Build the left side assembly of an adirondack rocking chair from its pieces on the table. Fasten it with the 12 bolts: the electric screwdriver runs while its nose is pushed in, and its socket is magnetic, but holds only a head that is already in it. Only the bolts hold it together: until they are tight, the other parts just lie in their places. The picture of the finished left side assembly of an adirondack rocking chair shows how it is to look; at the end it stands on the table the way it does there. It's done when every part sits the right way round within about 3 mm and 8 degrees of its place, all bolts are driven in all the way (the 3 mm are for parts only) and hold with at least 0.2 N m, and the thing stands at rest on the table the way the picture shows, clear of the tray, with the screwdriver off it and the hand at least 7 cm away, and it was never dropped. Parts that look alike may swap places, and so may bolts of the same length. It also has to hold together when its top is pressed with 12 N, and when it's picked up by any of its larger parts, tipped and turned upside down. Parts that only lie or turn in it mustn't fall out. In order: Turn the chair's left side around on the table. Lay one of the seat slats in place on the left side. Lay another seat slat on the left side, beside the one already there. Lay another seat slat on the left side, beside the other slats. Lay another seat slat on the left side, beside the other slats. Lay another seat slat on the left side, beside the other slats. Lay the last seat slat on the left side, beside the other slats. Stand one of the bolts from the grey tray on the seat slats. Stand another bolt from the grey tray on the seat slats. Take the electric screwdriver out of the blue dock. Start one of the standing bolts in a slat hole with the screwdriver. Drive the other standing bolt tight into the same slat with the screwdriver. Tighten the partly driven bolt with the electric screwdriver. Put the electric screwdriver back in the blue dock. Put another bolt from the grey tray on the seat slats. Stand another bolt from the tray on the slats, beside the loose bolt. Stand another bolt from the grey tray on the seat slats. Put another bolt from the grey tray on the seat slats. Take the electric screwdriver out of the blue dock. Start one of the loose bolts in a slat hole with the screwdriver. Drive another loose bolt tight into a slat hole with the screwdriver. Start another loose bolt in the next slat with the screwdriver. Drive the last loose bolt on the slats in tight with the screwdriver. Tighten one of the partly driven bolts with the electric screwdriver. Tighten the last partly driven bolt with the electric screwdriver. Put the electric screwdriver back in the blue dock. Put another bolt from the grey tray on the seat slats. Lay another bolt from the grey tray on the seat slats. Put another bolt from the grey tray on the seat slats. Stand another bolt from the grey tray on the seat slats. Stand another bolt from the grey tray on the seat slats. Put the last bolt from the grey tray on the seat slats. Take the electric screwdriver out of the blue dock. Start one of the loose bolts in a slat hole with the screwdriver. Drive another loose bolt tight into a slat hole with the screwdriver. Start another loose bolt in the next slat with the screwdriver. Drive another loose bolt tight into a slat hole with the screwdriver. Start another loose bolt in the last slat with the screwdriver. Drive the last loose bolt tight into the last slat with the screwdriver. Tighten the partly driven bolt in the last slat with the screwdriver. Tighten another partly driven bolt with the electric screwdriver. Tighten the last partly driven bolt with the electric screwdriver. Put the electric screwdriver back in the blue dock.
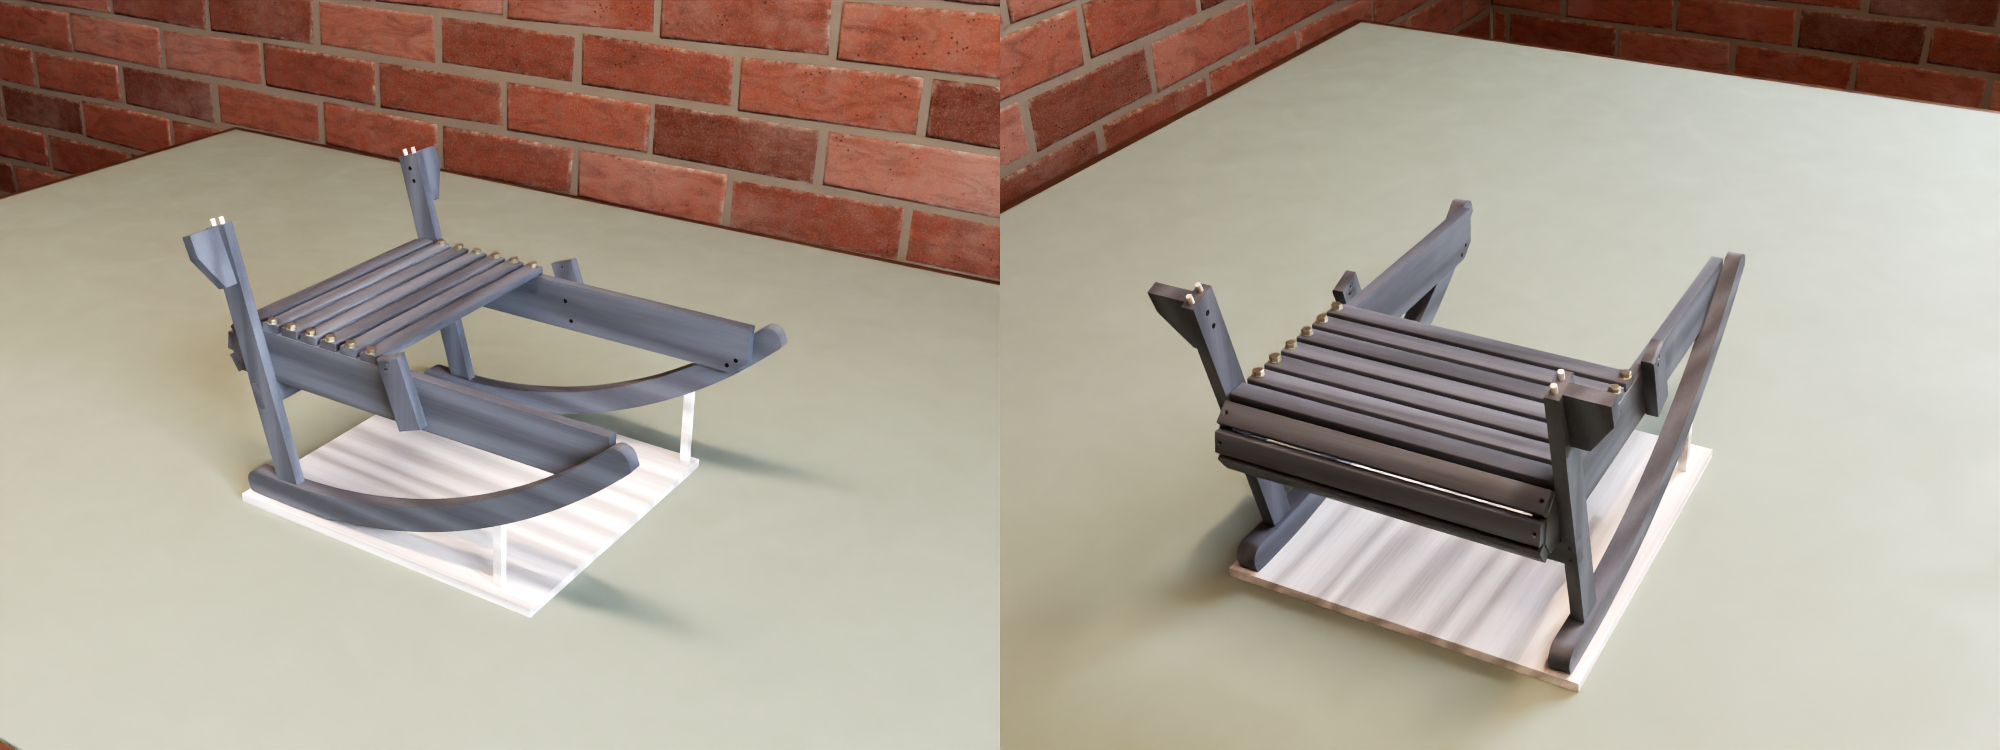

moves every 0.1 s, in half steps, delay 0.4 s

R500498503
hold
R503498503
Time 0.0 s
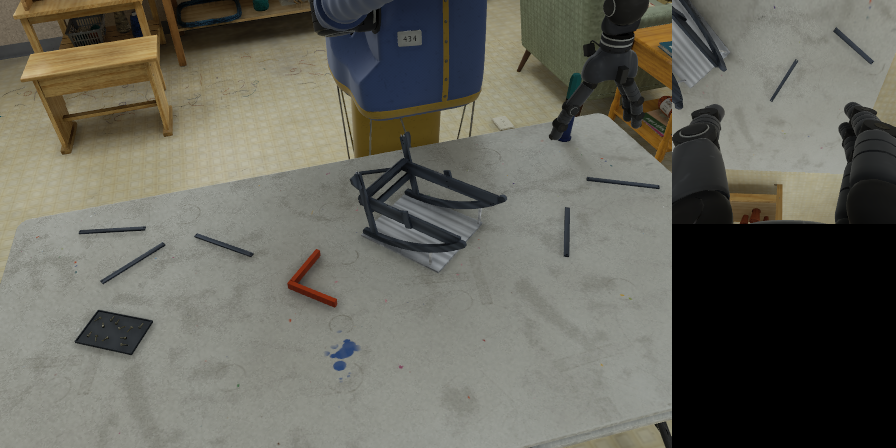C542 R628680525500600499597500523152t500408677i515590678m485590678e520587524

R503498503
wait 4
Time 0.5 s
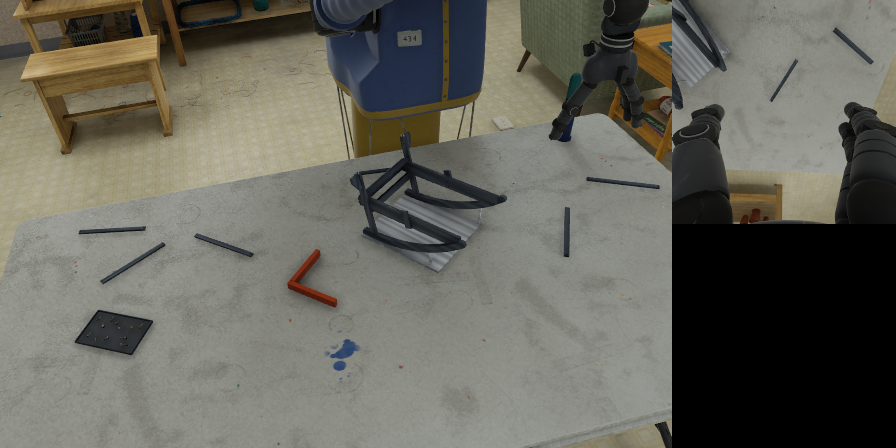C542 R628680525500600499597500523152t500408677i515590678m485590678e520587524

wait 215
B499501500
B493505500
B486512500
B478519500
B471524501
B465529501
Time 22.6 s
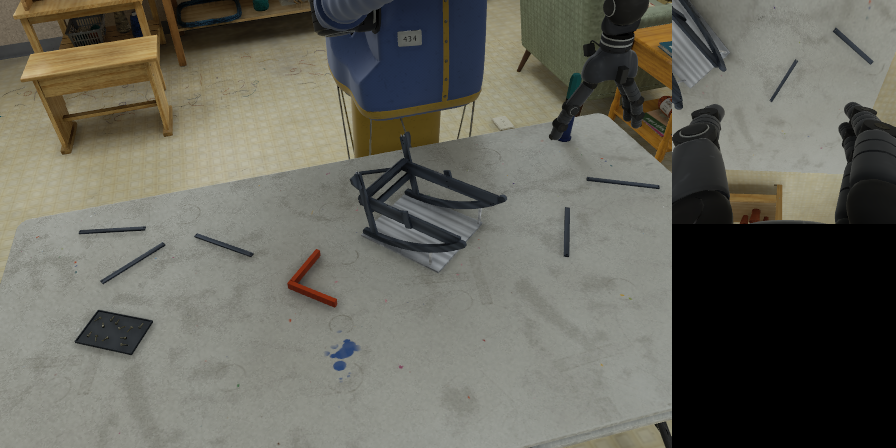C542 R628680525500600500597500523152t500408677i515590678m485590678e520587525

B459534501
B454538501
B451541501
B449543501
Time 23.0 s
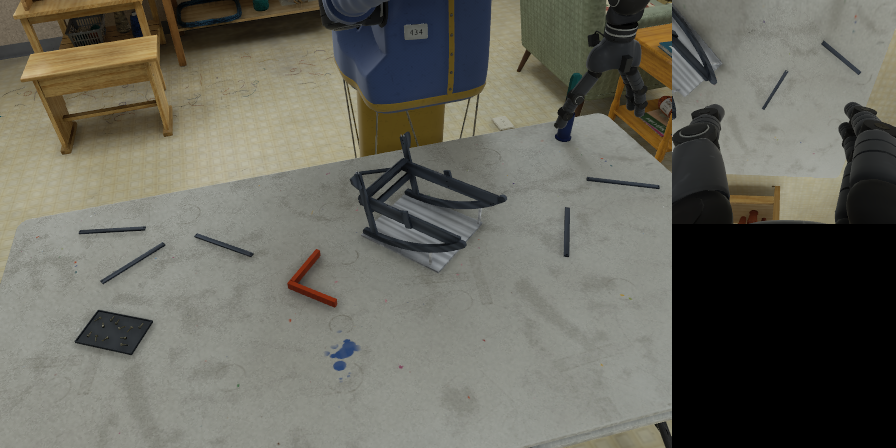C542 R635680539500600499597500524152t500408677i515590678m485590678e526587535

B448543501
B449542501
B450542501
B453539501
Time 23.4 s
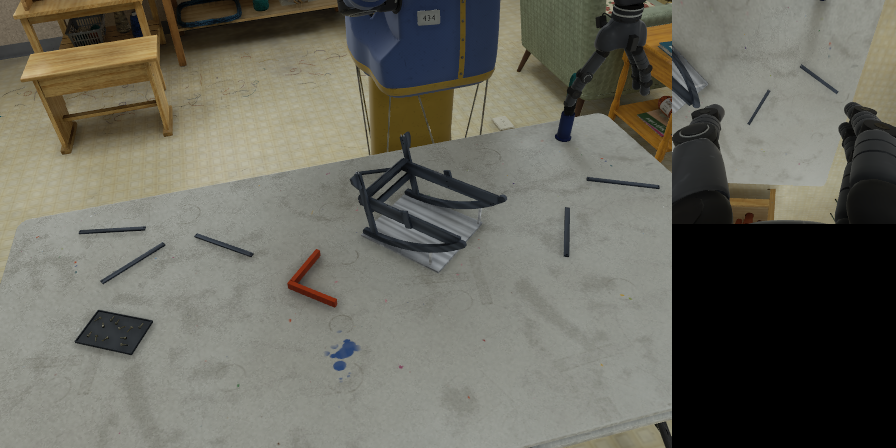C542 R647680562500600500597500524152t500408677i515590678m485590678e537587558

B457535501
B463531501
B470526501
B476520500
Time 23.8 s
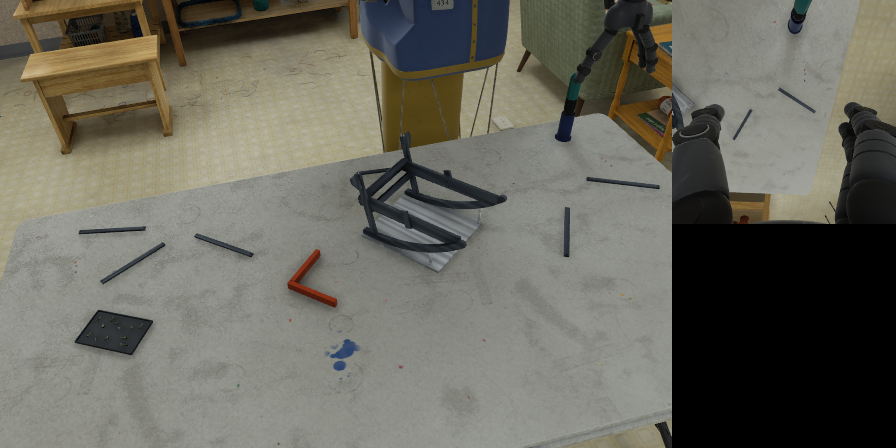C542 R660680588500600499597500524152t500408677i515590678m485590678e550587583

B484513500
B492506500
hold
hold
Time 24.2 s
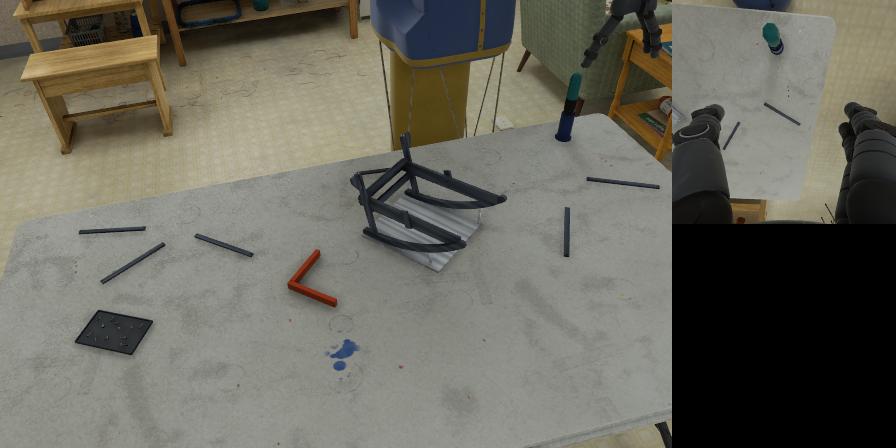C542 R669680606500600499597500524152t500408677i515590678m485590678e560587602

hold
hold
hold
hold
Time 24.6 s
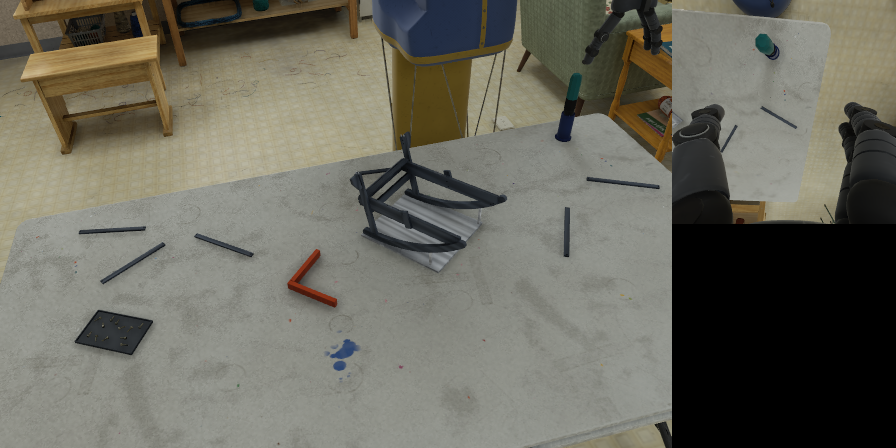C542 R671680609500600499597500524152t500408677i515590678m485590678e563587608

hold
hold
hold
hold
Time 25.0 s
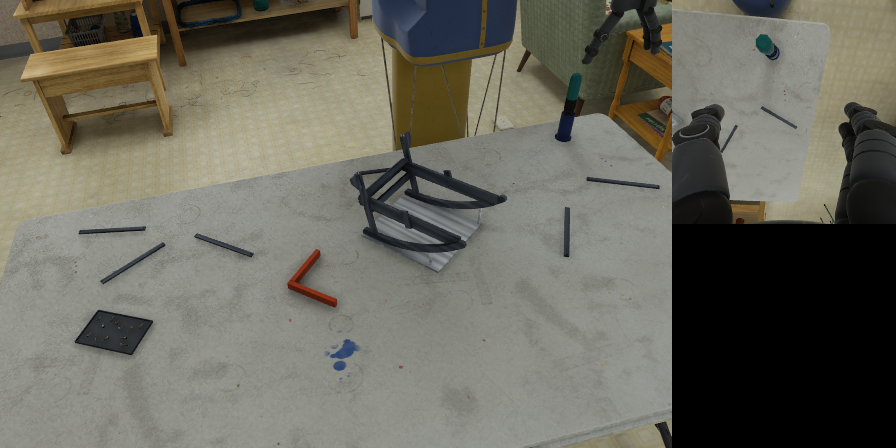C542 R671680610500600499597500524152t500408677i515590678m485590678e562587608

hold
hold
hold
hold
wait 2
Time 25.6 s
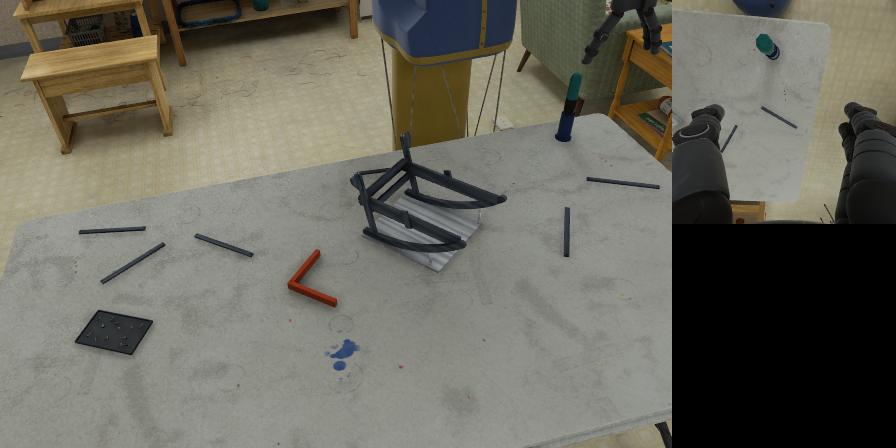C542 R670680609500600499597500524152t500408677i515590678m485590678e562587608

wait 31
Rt500499499i500501499m500501499
Rt500493496i500507496m500507496
Rt500483489i500517490m500517490
Rt500477484i500524485m500524485
Rt500480484i500521486m500521486
hold
Rt500495495
hold
hold
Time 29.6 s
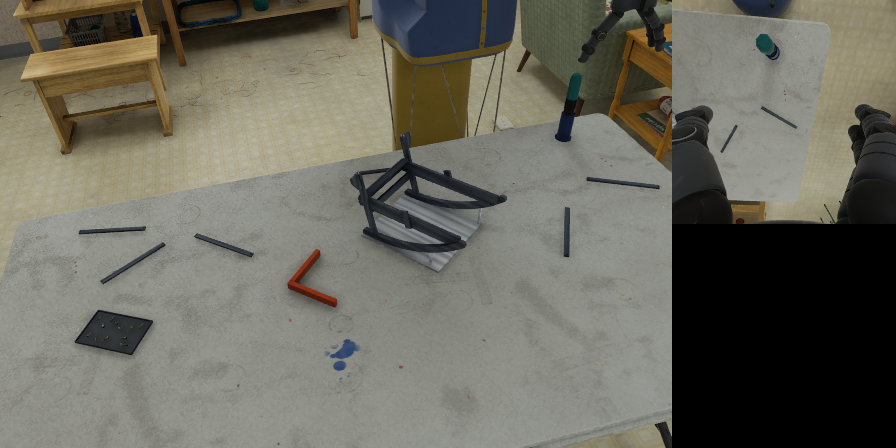C542 R670680609500600499597500524152t500393667i515605669m485605669e562587608

Ri500501499m500501499
hold
hold
hold
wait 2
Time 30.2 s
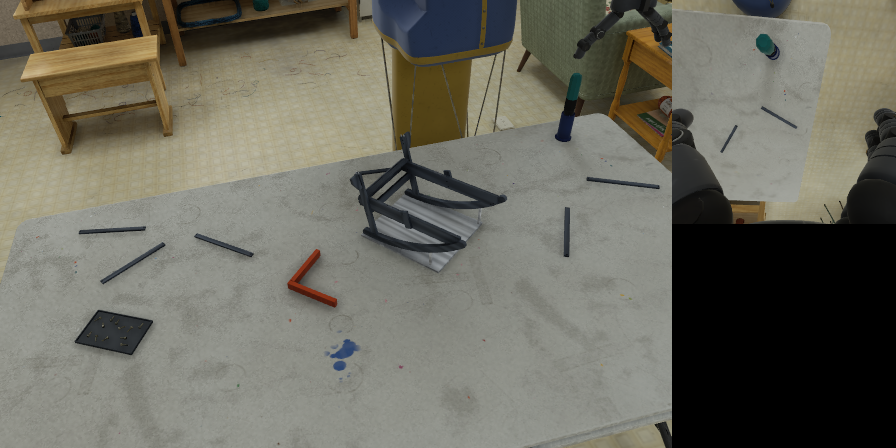C542 R670680609500600499597500524152t500381656i515618660m485618660e562587608

hold
R497498497
R488498489499496501500
R480498481499494501500
R469496471497492500500e472490498
R461496460497490500500
R452496455496486502500e458486498
R442496448497484503500e452482499
R433494442497484503500e445480500
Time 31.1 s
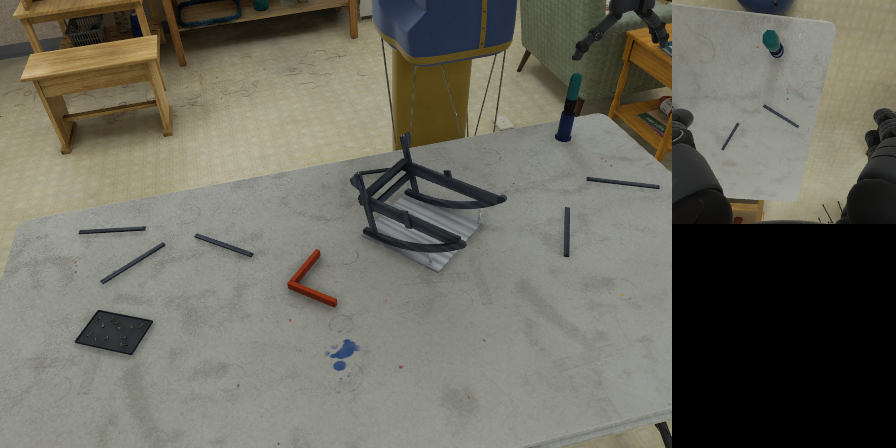C542 R668680607500600499596501527152t500381656i515618660m485618660e560587607

R423496438497482503500e436482500
R413496434496480504500e429482502
R406494436496478504500e427480505
R398494436497478503500e422480506
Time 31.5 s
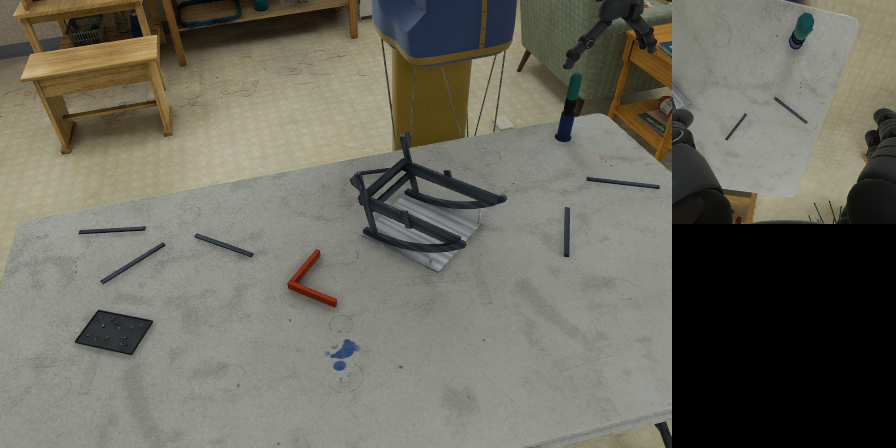C542 R659680598499600497594502535152t500381656i515618660m485618660e550583607

R394494438499478504500e418482508
R388498441499476504500e417486509
R387500445499476504500e415488514
R385500452500476503500e416490516
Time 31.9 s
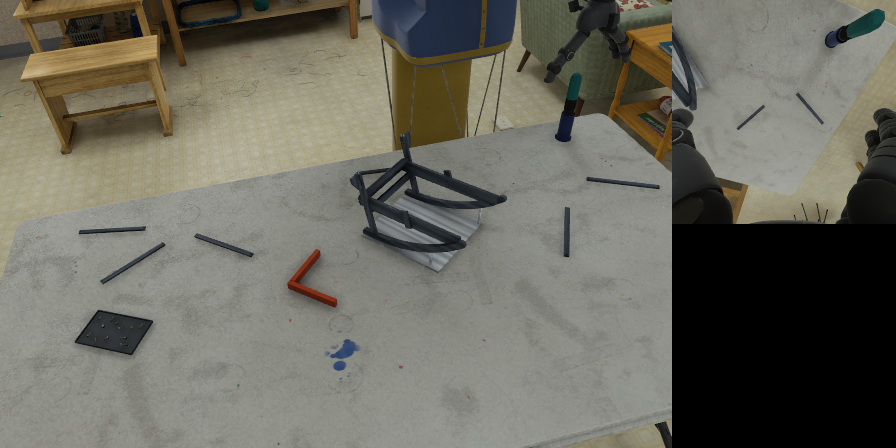C542 R638679582497600494586505550152t500381656i515618660m485618660e534578608

R384500459501476501500e414490518
R384504465503476503500e417494518
R390504471503476503500e421498519
R396508479501478501500e426502520
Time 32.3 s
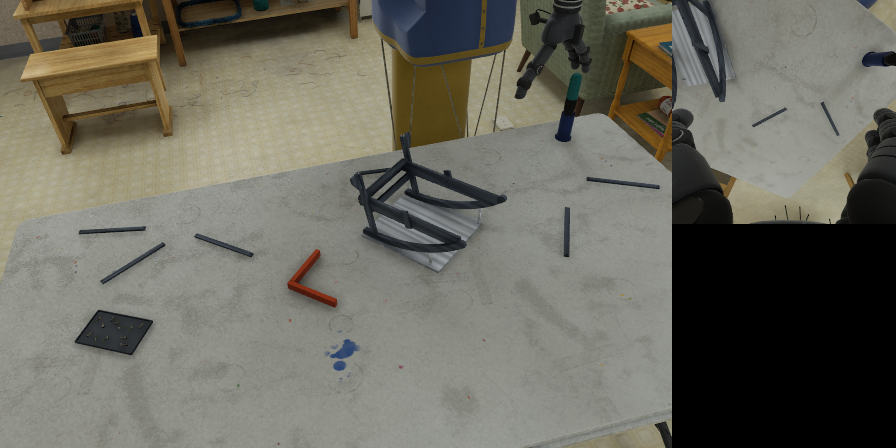C542 R613680569497600493576507565152t500381656i515618660m485618660e515574611

R402508484503480500500e427502522
R409510488503480500500
R419510492503482500500e441506519
R426512496503484500500
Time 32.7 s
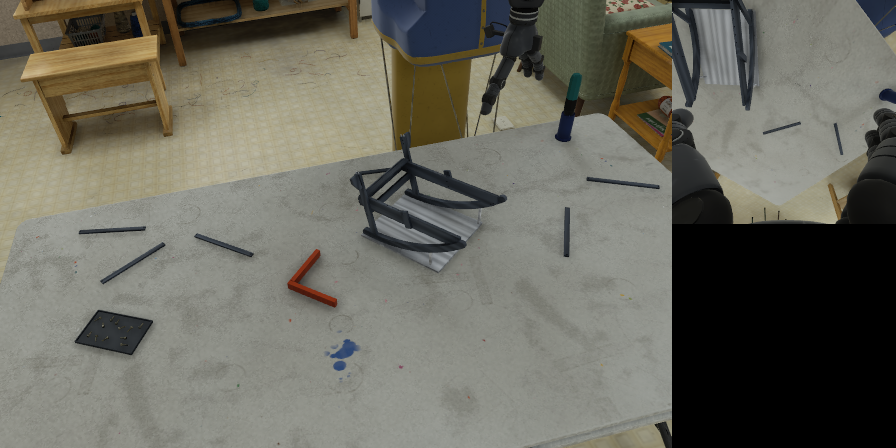C542 R590681561497600495564506577152t500381656i515618660m485618660e496573616

R438508499503486500500e454506517
R449508501501488499500
R460506504501490499500e471506511
R469504504503492500500
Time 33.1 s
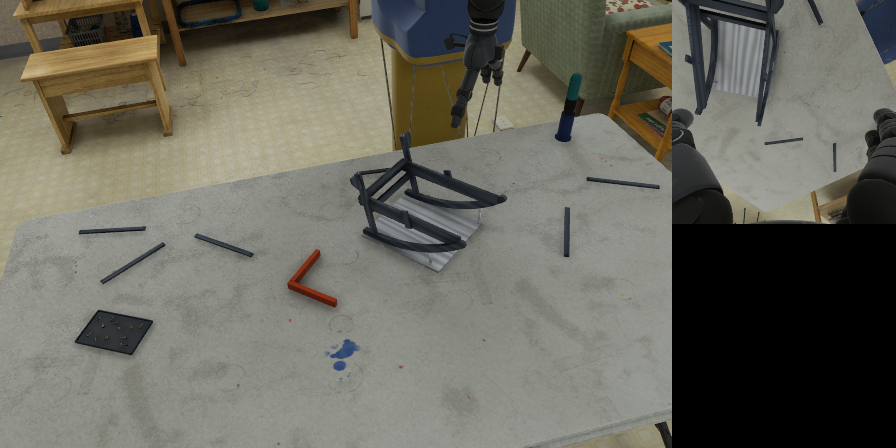C542 R567684558498600497549504587152t500381656i515618660m485618660e480573622

R482502502
R493500502500498500500
hold
hold
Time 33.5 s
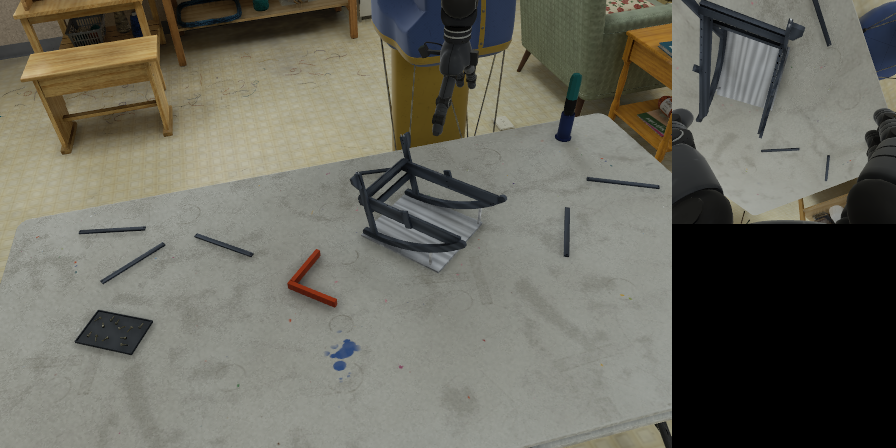C542 R554686558500600498540501592152t500381656i515618660m485618660e471574626

hold
hold
hold
hold
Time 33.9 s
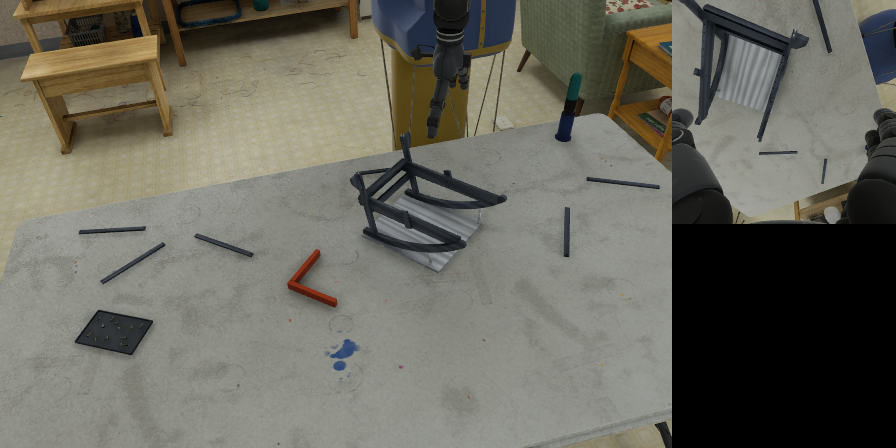C542 R552687558500600499538501593152t500381656i515618660m485618660e469575626

R500498503
hold
Re500496494
R503498503
Re500494492
hold
Re497490489
Re497488486
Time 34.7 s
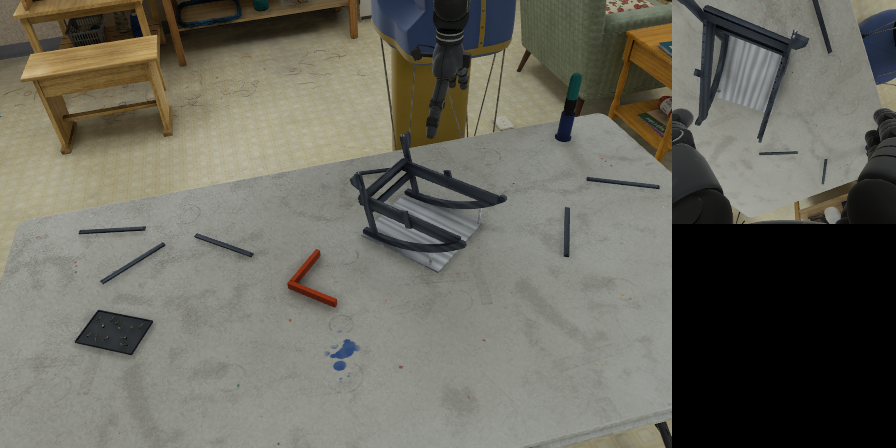C542 R551687558500600499538501593152t500381656i515618660m485618660e469574626

Re498486484
Re498490484
Re497488486
Re497484486
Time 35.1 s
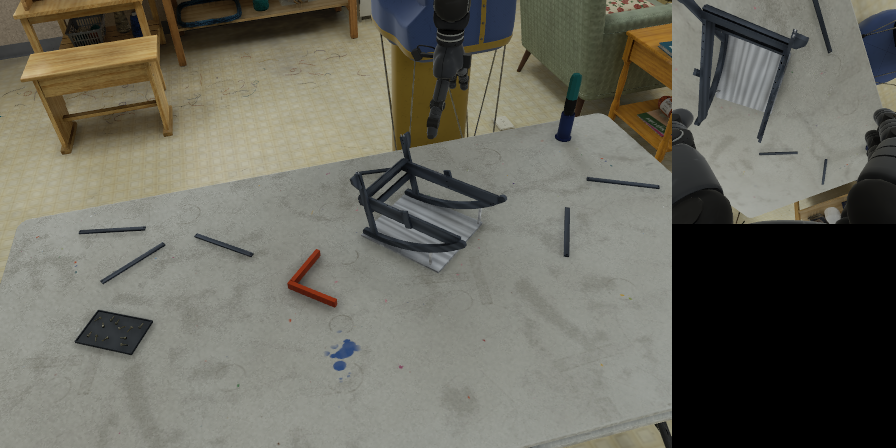C542 R552687558500600499538501593152t500381656i515618660m485618660e469572625

Re498484484
Re498484482
Re498484482
Re500482483
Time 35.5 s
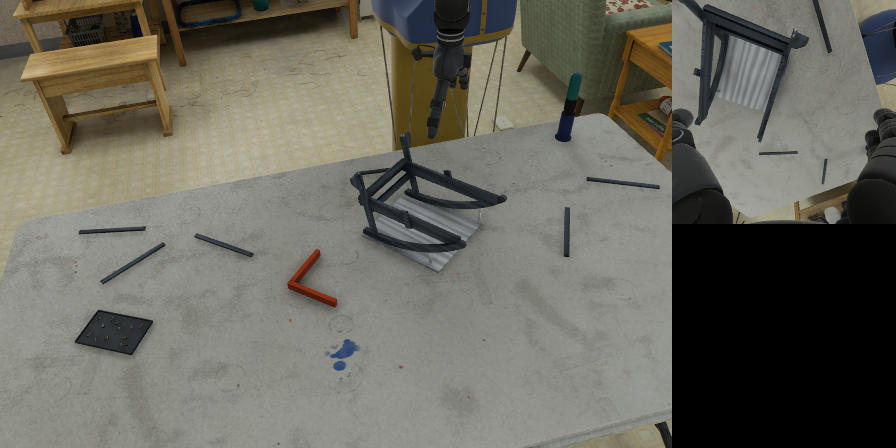C542 R552687558500600499538501593152t500381656i515618660m485618660e469568622

Re500482483
Re500482483
Re500484483
Re500484483
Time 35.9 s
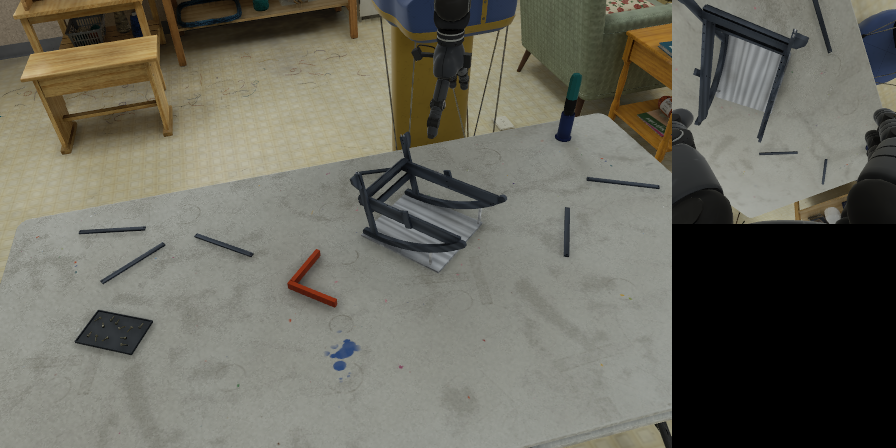C542 R552687558500600499538501593152t500381656i515618660m485618660e469563619

Re501482484
Re501484484
Re501484484
Re501486484
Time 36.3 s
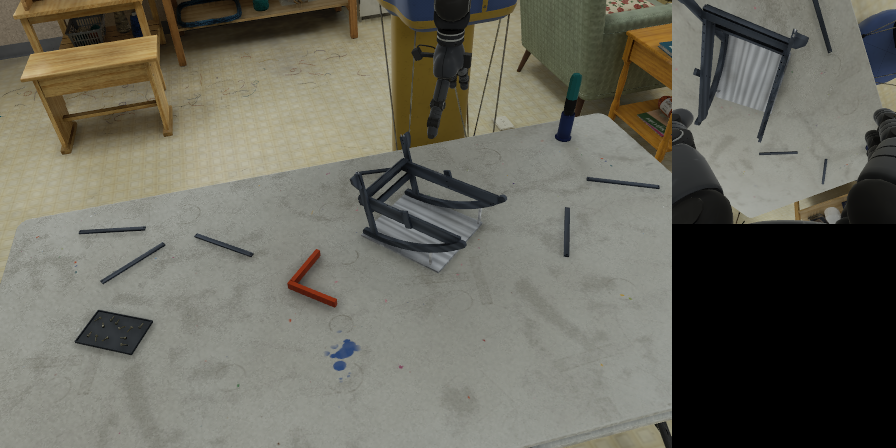C542 R552687558500600499538501593152t500381656i515618660m485618660e469558616

Re502486486
Re502488486
Re501488487
hold
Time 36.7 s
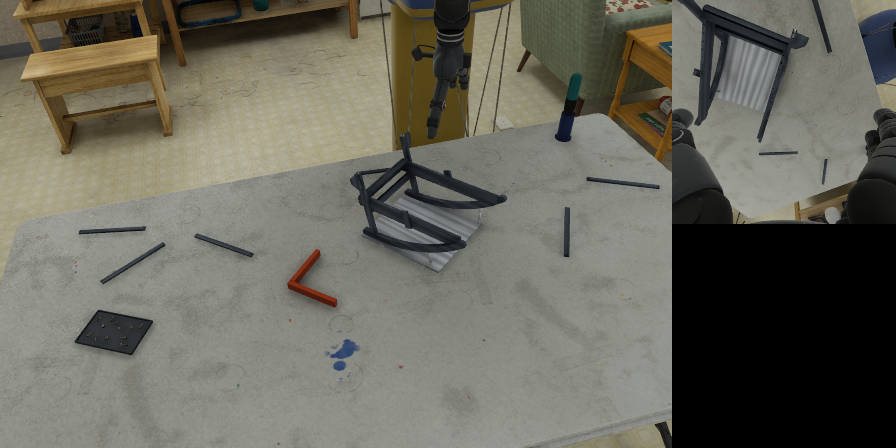C542 R552687558500600499538500592152t500381656i515618660m485618660e470553613

Re501492490
hold
Re503488489
hold
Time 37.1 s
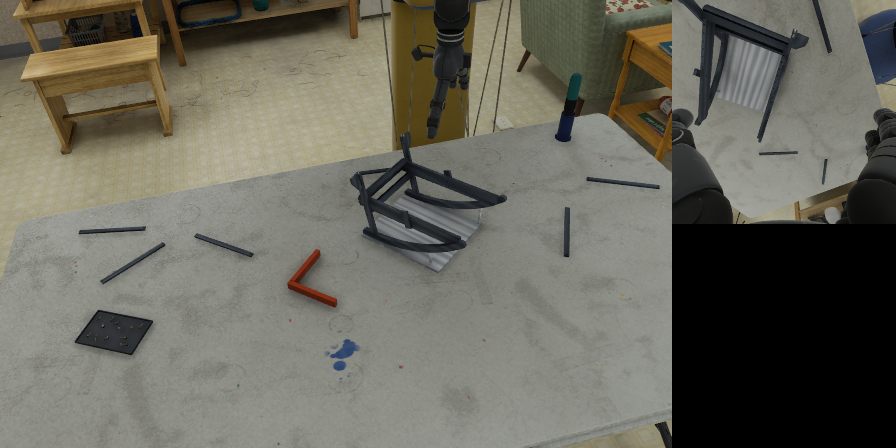C542 R552687558500600499538501592152t500381656i515618660m485618660e471549610

R501492501e501494490
hold
hold
hold
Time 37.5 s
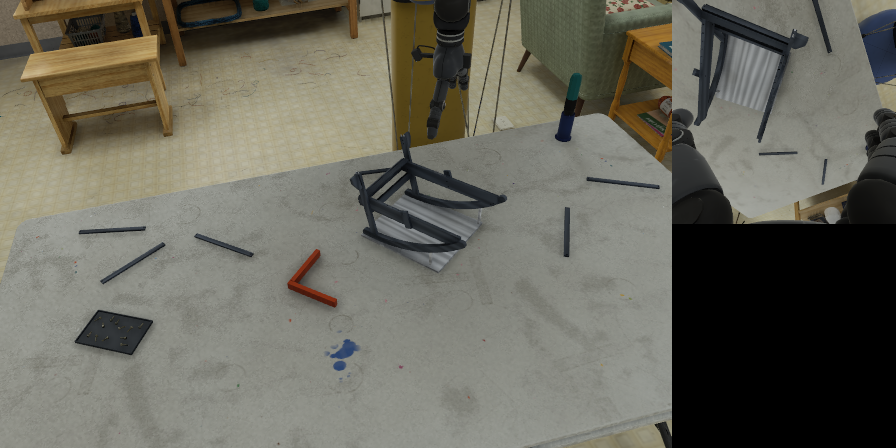C542 R552687558500600499538501592152t500381656i515618660m485618660e471547609

hold
hold
hold
hold
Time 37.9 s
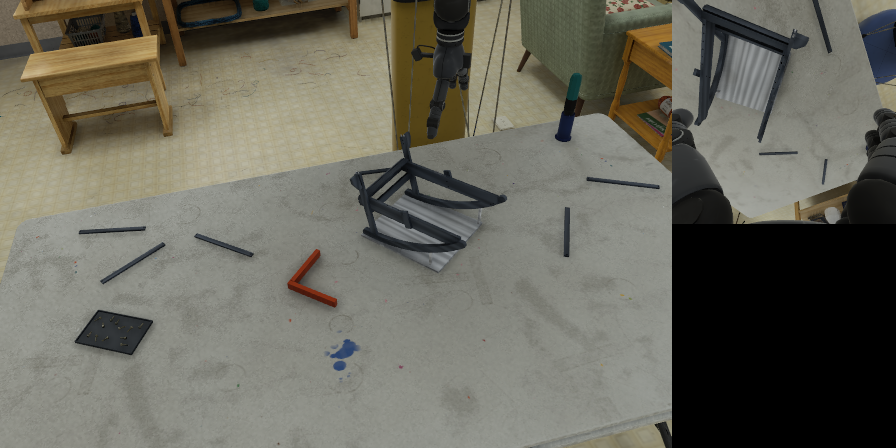C542 R552687558500600499538501592152t500381656i515618660m485618660e472545608

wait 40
R500498503
R496504499500502500500e493518496
R490512493500504500500e484534493
R480524486499508501500e470560491
R470538477499512501500e460586490
R457554467500518500500e453602491
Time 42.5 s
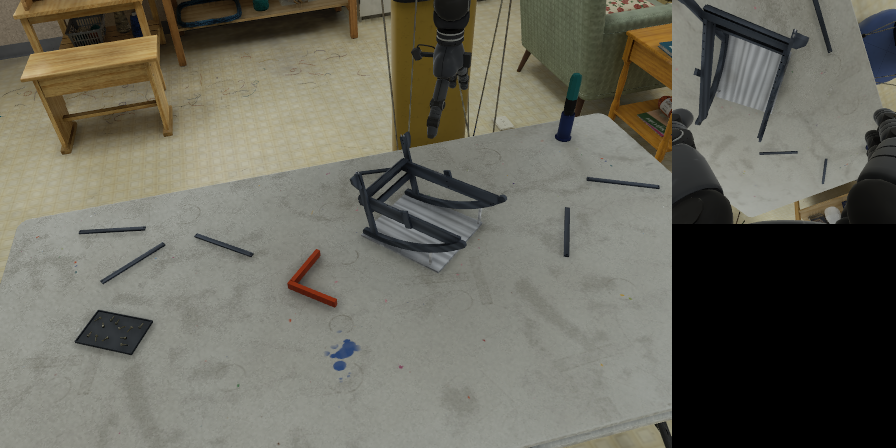C542 R552687558500600499538501592152t500381656i515618660m485618660e471545608

R449562463500520500500e462592494
R448564462497520500500e466586498
R449562463497520500500
R457552470499518501500
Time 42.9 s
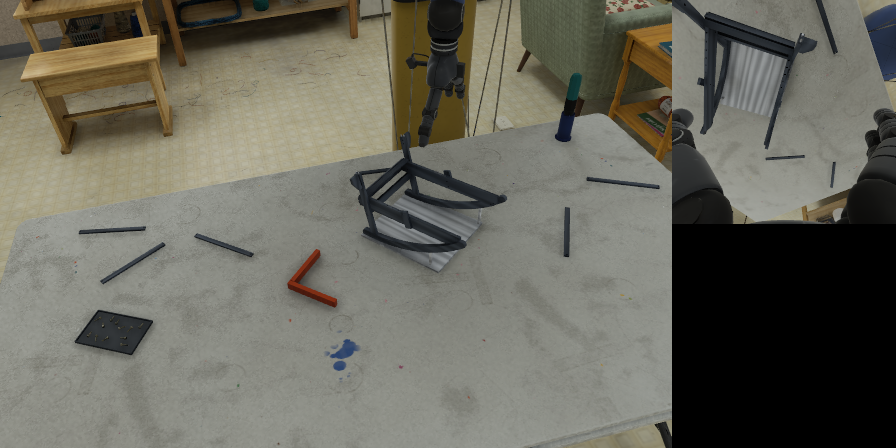C542 R547693554500600499543501590152t500381656i515618660m485618660e465557607

R468542475499516501500
R480530484497510500500
R487518490497506500500
R494506497
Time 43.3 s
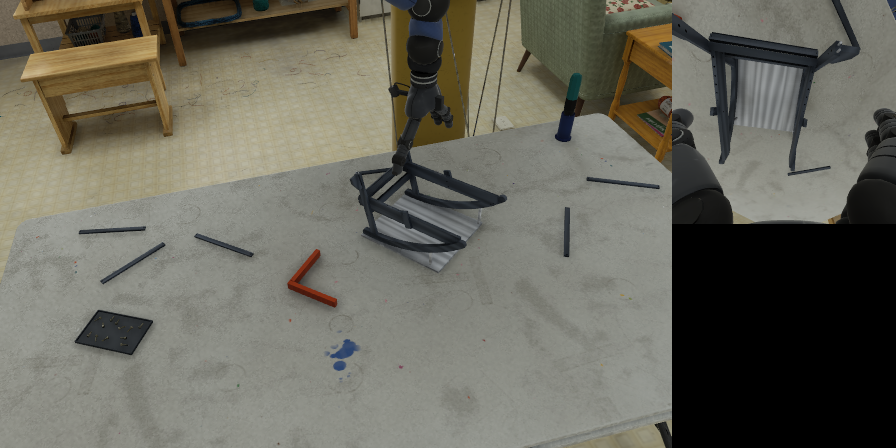C542 R537705546500600499555501583152t500381656i515618660m485618660e458574606

hold
hold
hold
hold
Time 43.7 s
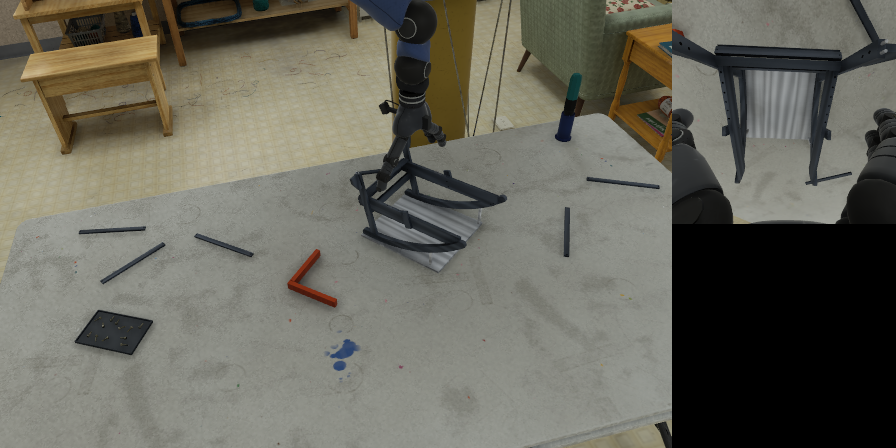C542 R530714541500600499563501577152t500381656i515618660m485618660e457579606

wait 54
R501498501
R504504498
R507512496500498500500
R511524488500496500500
R512532484
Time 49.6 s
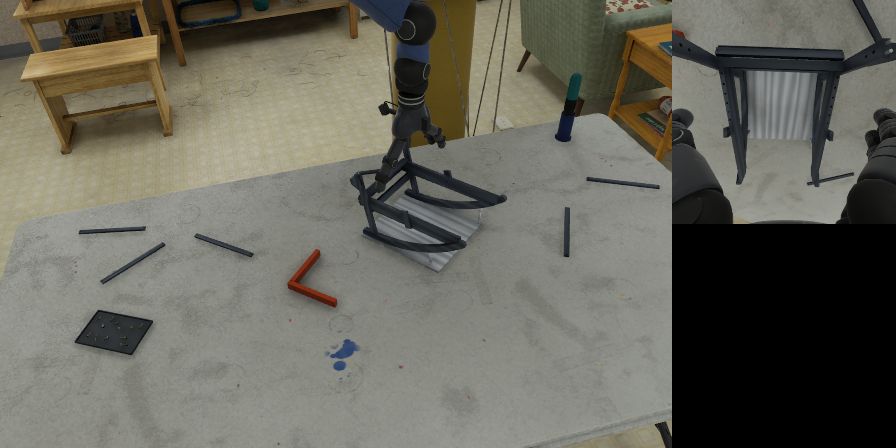C542 R529715541500600499564501577152t500381656i515618660m485618660e457579606

R511536486500498500500
R507534490
R506530497499498499500
R501530501
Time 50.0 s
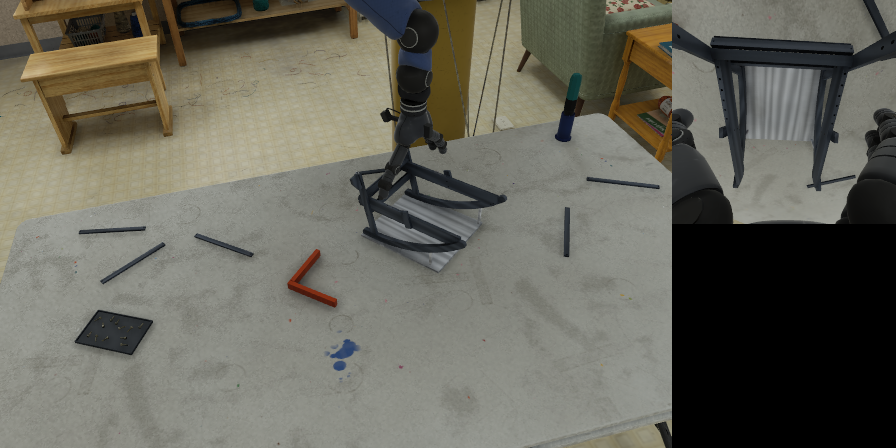C542 R530718539500600499563501578152t500381656i515618660m485618660e460581604

R500526503
R502522504
R502516504
R500508503t500505505i500494503m500494503
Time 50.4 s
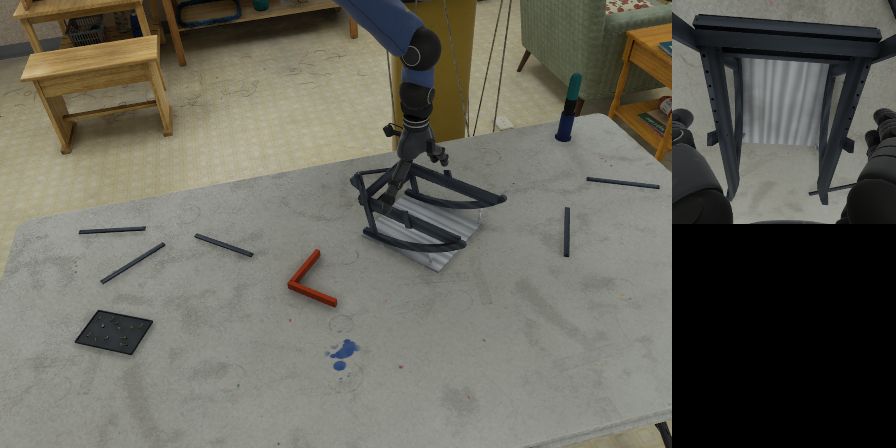C542 R532727536500600499562501579152t500381656i515618660m485618660e463586602

Rt500512511i500487509m500487509
R501496501t500513511i500487509m500487509
R501494501t500514510i500489507m500489507
Rt500502501i500497502m500497502
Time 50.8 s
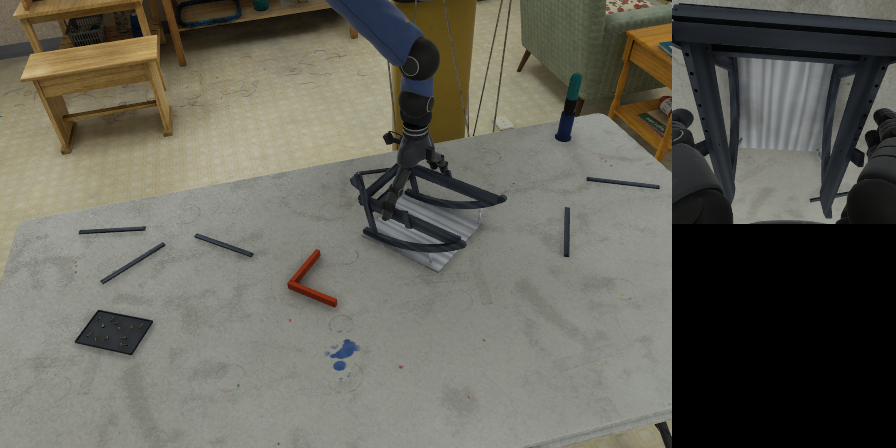C542 R532732536500600499561501579152t500381656i515618660m485618660e464590601

Rt500509505i500493504m500493504
Rt500517509i500486507m500486507
Rt500524511i500480508m500480508
Ri500481508m500481508
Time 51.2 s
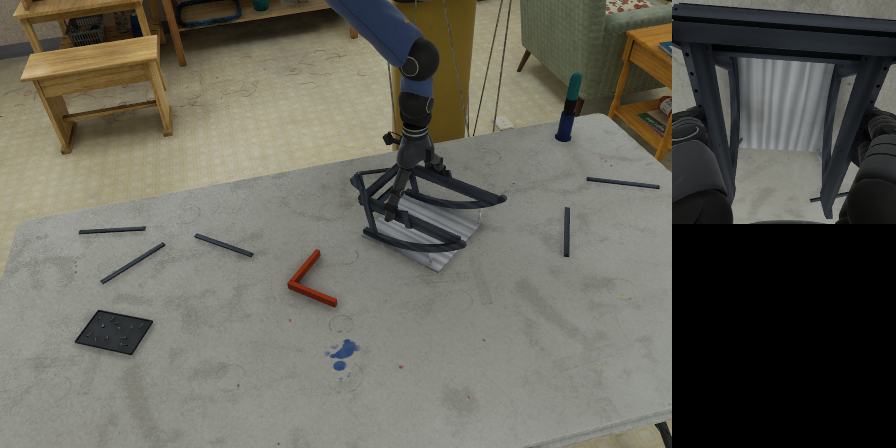C542 R532733536500600499561501579152t500393667i515606668m485606668e464590601

Rt500521509i500482508m500482508
Rt500521509
hold
hold
hold
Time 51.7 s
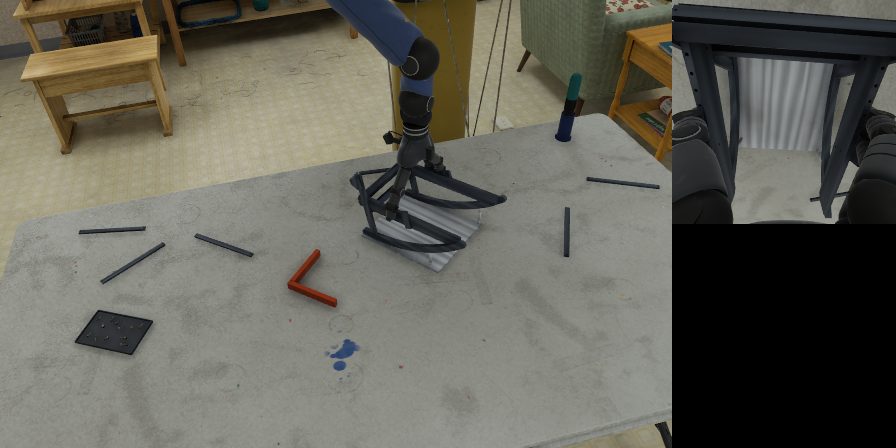C542 R532732536500600498561501579152t500397669i515602670m485602670e464590601

hold
R502500504503504500500e508502497
R502500504503506500500
R503500506501512499500
R504500507500520500500i500484507m500484507
R505500510501528499500
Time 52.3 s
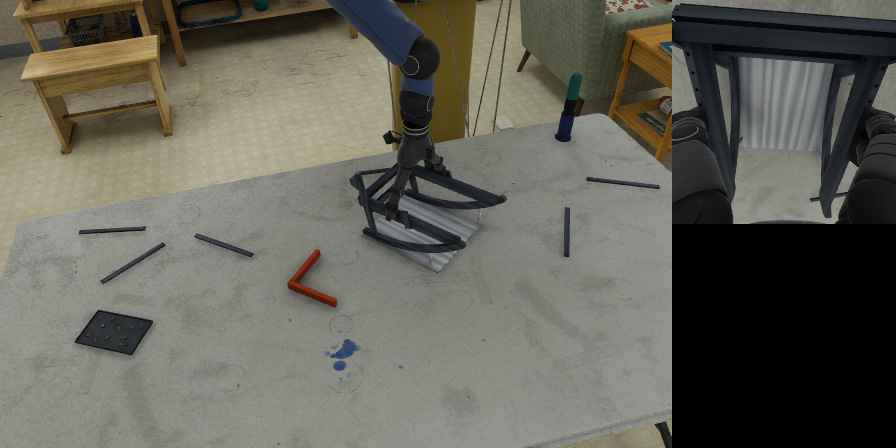C542 R532732536500600498561502579152t500396668i515602670m485602670e464590601

R507500510501534499500
R506500511501538499500
R506500511503538500500
R509502511501538499500e503516497
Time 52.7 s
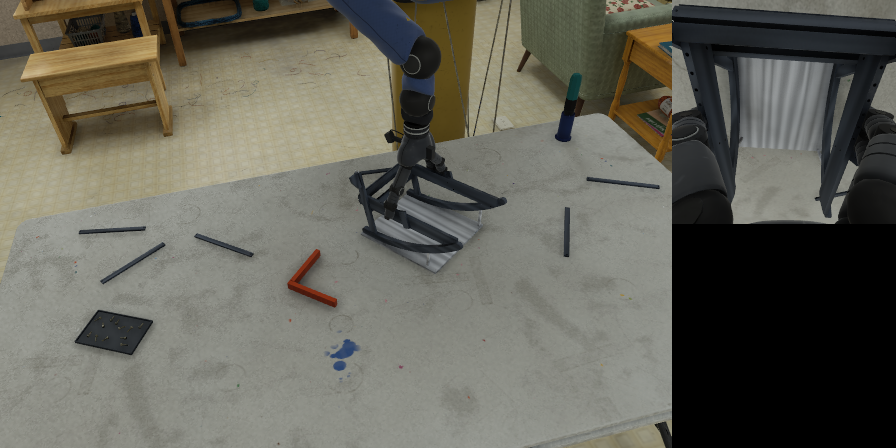C542 R532732537499600498566502575152t500396668i515601671m485601671e464589601

R510502510503538497500
R510502510503538497500
R510502510501538499500i500486506
R510500507500538497500
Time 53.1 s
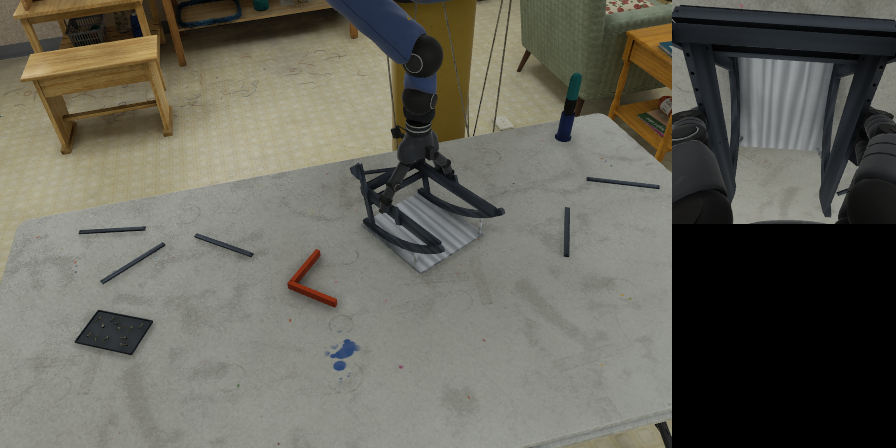C542 R533732538499600498582502558152t500396668i515601671m485601671e463592602

R513502507501538496500t500523510
R513502507503536497500m500486506
R514500505501536499500e506514497
R514500502500536497500
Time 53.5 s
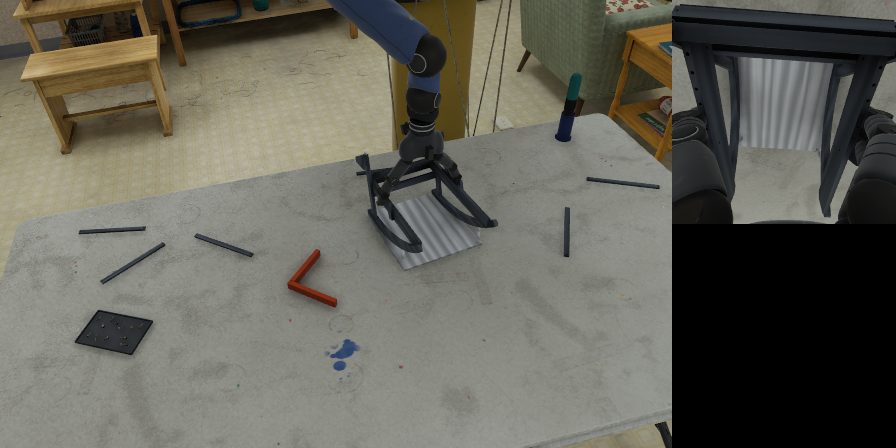C542 R535732539498600498594502535152t500396668i515601671m485601671e463593602

R514500502500536497500
R511500503500538497500
R511500503501538496500
R511500503501538496500e503514500
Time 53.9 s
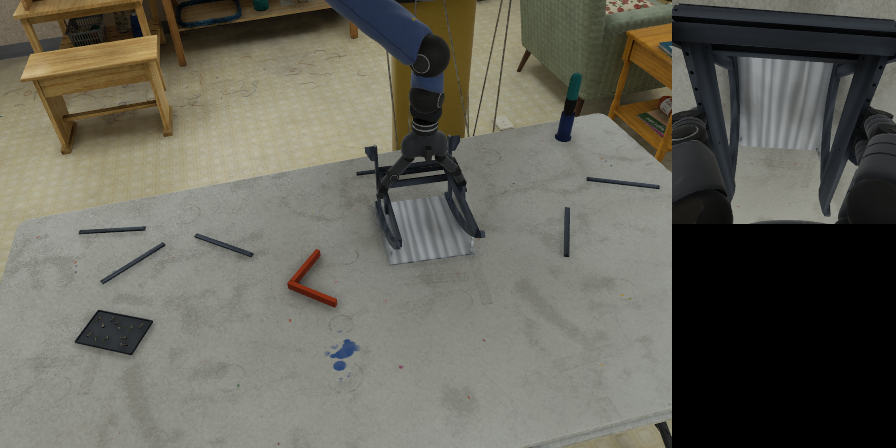C542 R537732540498600499599502511152t500396668i515601671m485601671e464596601

R514500500500538497500
R514502500500538497500
R514502500498536496500
R511502497497536497500
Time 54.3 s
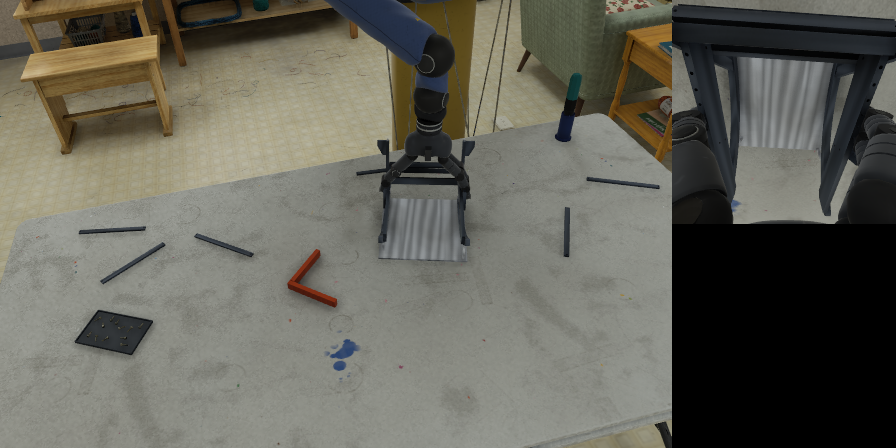C542 R539732539498600499599502486152t500396668i515601671m485601671e465598601

R511500497499536499500
R511500494500538497500
R513502493498538496500
R511500494497536497500t500524510e503512500
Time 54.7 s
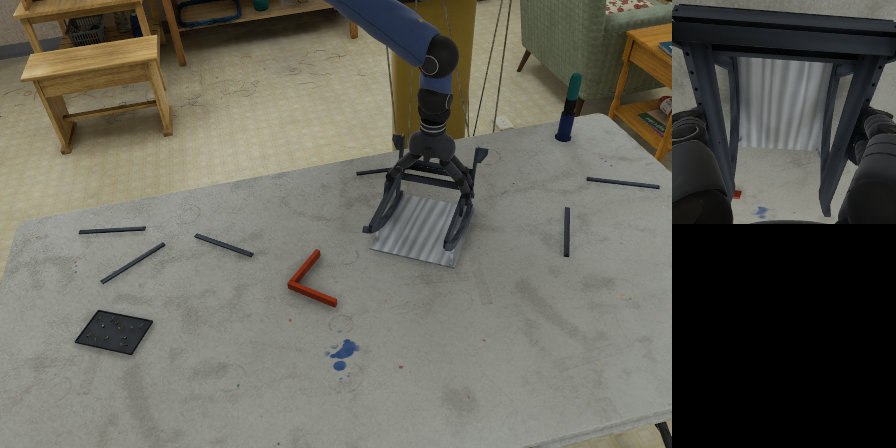C542 R541732539498600500593502464152t500396668i515601671m485601671e466600600

R510500493497536497500
R508500491497536497500
R508500491497536497500
R508500491497538497500
